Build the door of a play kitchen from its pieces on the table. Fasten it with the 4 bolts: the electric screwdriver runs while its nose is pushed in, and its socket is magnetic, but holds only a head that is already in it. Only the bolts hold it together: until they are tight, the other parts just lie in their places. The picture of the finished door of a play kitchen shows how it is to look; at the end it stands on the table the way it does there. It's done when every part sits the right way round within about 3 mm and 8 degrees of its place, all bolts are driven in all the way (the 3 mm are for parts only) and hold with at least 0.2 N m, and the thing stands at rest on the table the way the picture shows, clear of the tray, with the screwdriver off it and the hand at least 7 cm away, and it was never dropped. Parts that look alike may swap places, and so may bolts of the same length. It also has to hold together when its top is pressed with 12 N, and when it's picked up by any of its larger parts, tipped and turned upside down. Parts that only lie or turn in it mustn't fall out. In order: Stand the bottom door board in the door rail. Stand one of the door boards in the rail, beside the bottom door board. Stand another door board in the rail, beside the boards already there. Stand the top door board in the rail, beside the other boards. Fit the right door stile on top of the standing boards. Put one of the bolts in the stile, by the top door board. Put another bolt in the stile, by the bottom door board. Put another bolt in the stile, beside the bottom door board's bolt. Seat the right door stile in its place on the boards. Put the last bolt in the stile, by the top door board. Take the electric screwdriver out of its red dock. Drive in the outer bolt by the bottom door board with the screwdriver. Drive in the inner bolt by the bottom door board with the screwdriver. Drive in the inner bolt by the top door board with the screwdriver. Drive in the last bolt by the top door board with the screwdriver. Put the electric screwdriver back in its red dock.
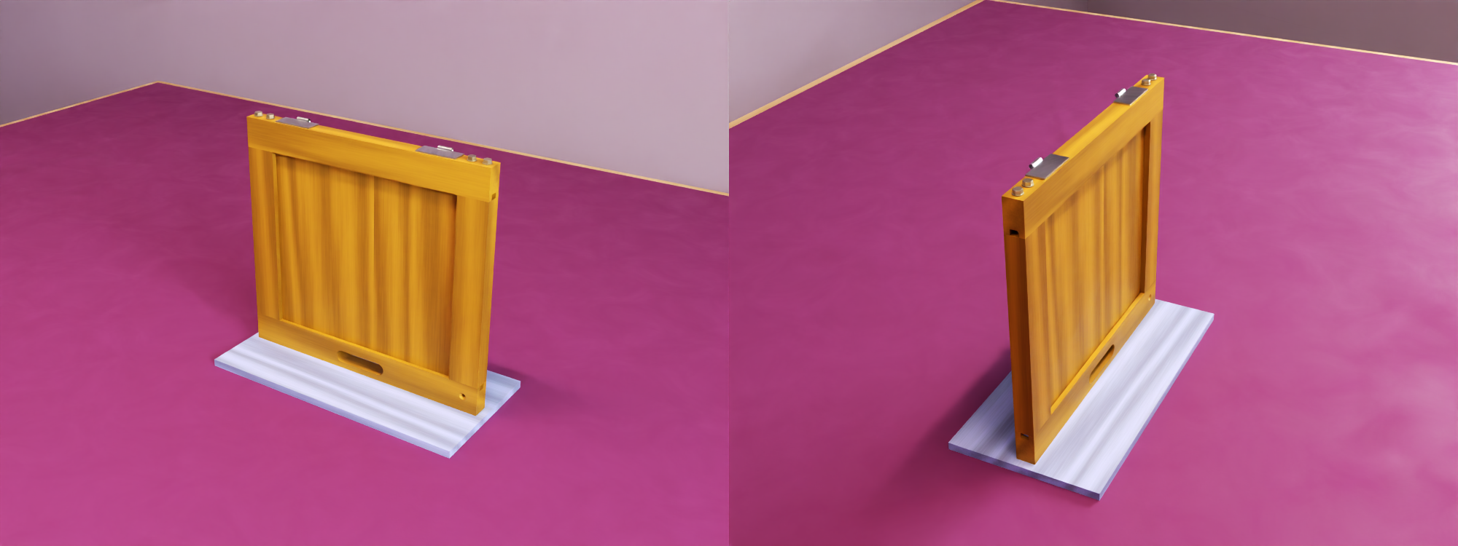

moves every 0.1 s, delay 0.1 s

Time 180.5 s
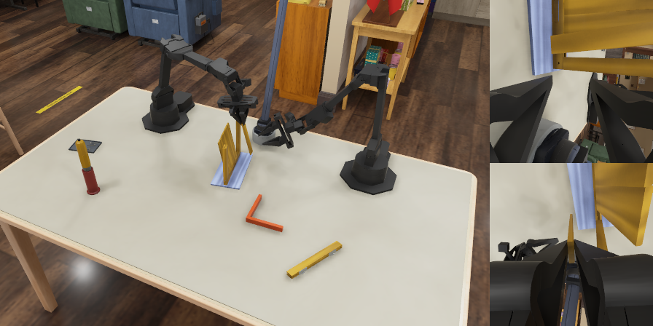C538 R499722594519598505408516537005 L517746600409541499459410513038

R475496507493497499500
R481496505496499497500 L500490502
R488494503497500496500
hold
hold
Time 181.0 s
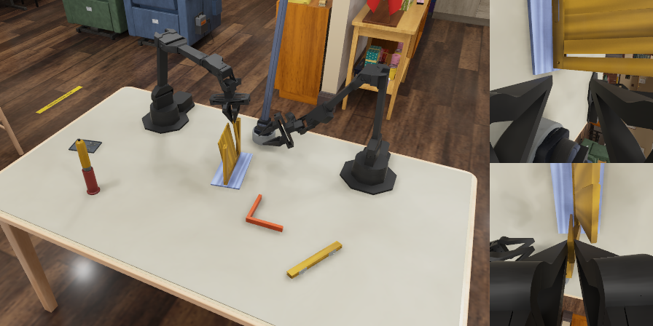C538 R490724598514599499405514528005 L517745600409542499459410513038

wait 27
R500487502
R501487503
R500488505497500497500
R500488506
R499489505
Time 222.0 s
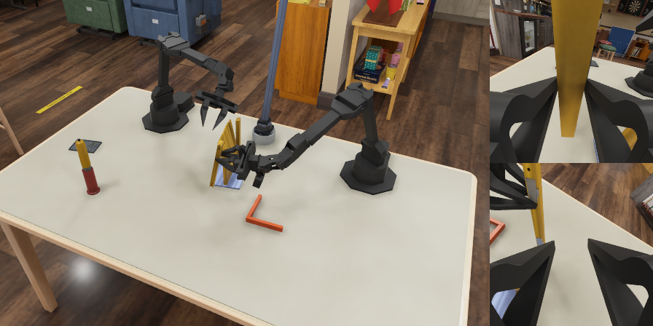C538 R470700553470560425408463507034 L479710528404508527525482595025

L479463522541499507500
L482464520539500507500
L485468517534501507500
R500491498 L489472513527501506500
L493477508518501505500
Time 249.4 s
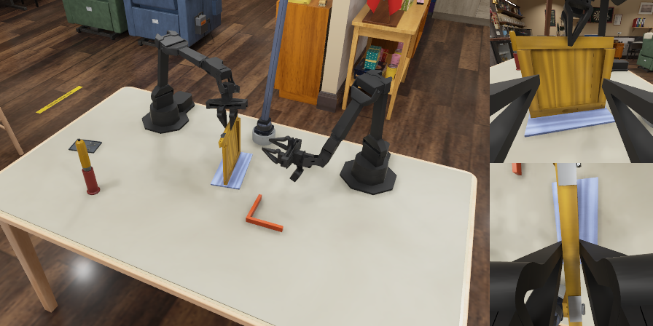C538 R487722583507598482405512528013 L521726566409495540540506591064

R507493498499500504500
R507492498499500504500
R506492498499500504500
R505493498499500503500
R505494498499500503500
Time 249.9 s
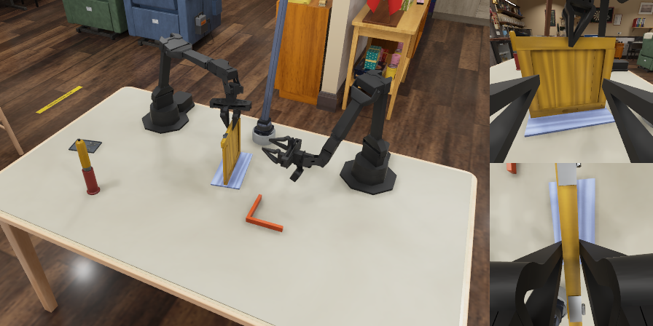C538 R489722583499599483404504528013 L521726566409495540540506591064

R504495498
hold
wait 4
R502494499499501499500
hold
hold
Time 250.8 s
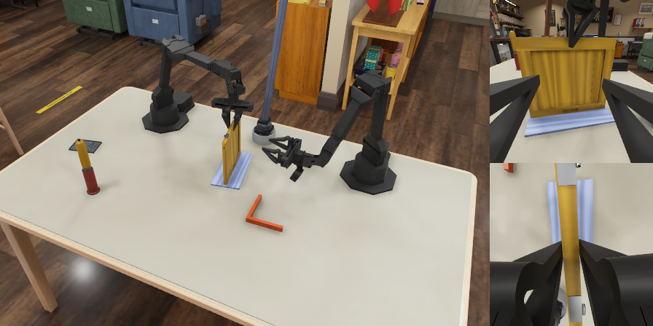C538 R489722583496599484404501528013 L521726566409495540540506591064

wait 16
R501493499
R500488500497500497500
R499484501496499496500
R499483500
R499484500
R500487499498500497500
R501490499498501497500
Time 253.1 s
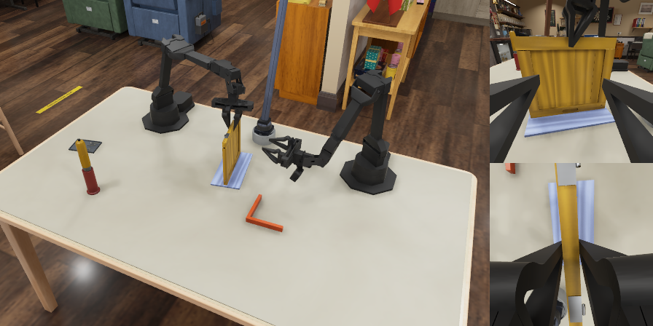C538 R489722583497598483404502528013 L521726566409495540540506591064

R501490498
R501490498498501497500
hold
R500491498
R501494498499501498500
R501497499499500499500
hold
R500497498
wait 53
R499497498499500500519
hold
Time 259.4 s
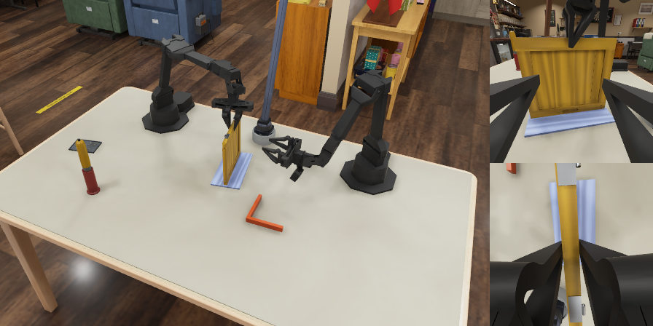C538 R490722582498599483404503528013 L521726566409495540540506591064

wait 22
R500495499
hold
hold
hold
hold
hold
hold
hold
hold
hold
hold
hold
hold
hold
hold
hold
hold
hold
hold
hold
hold
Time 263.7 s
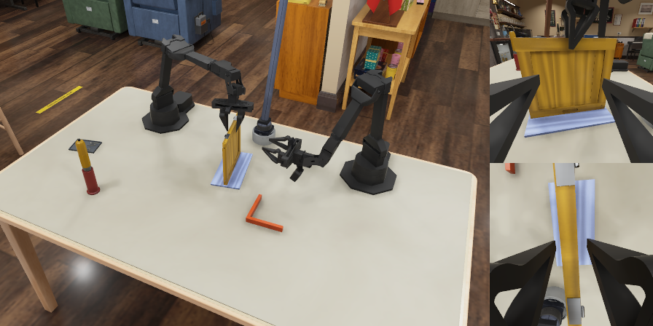C538 R490723582497599483404502528032 L521726566409495540540506591064

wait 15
R500493499499500499500 L498493502499501502500
R501485498 L494491508498503500500
R499473498498501498505 L487489516497506498500
R490458498497505496500 L479487528496509494500
R476450499496512494503 L474483539494511492500
R458452500496521493500 L470478547492511490500
R444458502495528493506 L469472551490509490500
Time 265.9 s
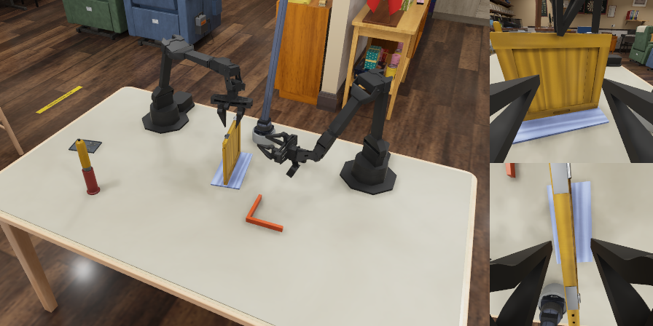C538 R486715582497599484406503535040 L515725575413506549549503587064

R435472505497532494500 L473466548489506492500
R432480509498533495505 L478463542490503496500
R432482512497534494500 L484465531492501499500
R432484515497534494506 L488469520
R432487516497535494500 L492475510
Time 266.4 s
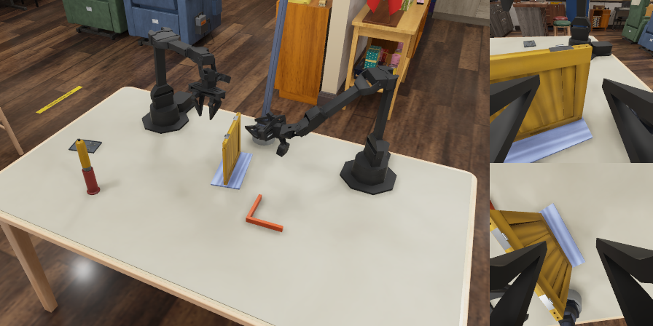C538 R460708584495599484433509574055 L506718593419524554556504583064

R432492516497536495505 L495481504
R432497512497538495500 L497486501499500503500
R433502508497539495500 L498490500
R433506501498540495500 L498490500500500502500
R433510495498539495500 L498490500
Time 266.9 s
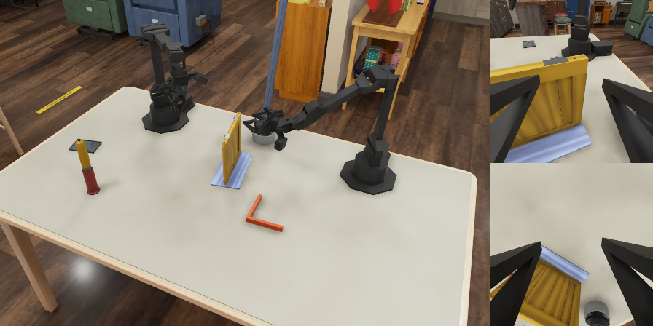C538 R433708589492599486481512597061 L505717594419525553556505583064

R434515490499538496500
R434518488500536496500 L498490500
R435521489501535497500
R436523491501534497500
R438522494500534497500
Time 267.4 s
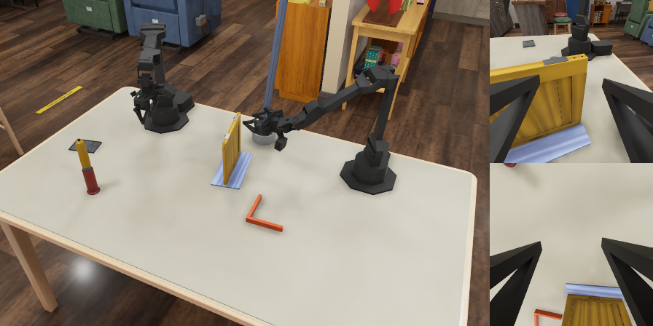C538 R409715585491599491529511595061 L505717594419525553556505583064

R439521497500533497500
R439521502500533496500
R439521507500533497500
R438521512499533497500
R438520517499532497500
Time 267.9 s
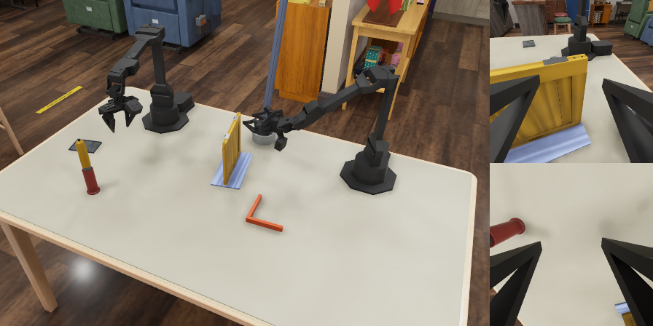C538 R381725585492600497574507567061 L505717594419525553556505583064

R439519521499532497500
R440518525500532497500
R441519529500532498500
R442520532499532498500
R445520534499532498500
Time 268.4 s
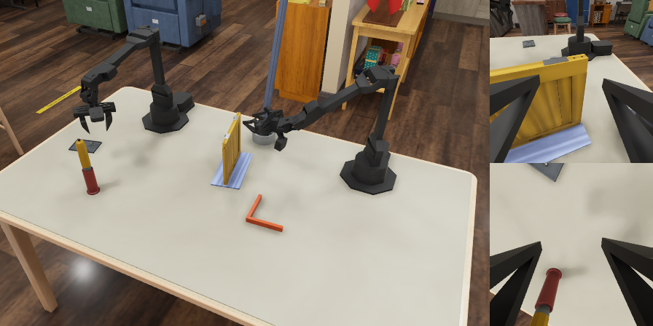C538 R356734595496600501596504527061 L505717594419525553556505583064

R448521536499532498500
R454523538499531498500
R460526537499528498500
R470530529499522498500
R480533519499514499500
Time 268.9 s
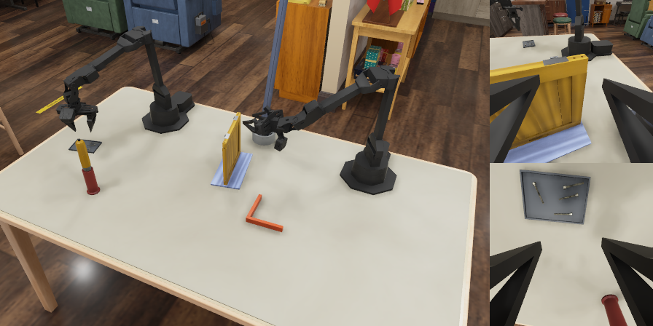C538 R336744610500600501599501483061 L505717594419525553556505583064

R489529510499507500500
R495522504
R497513501
R498505500
R497498499499501501500
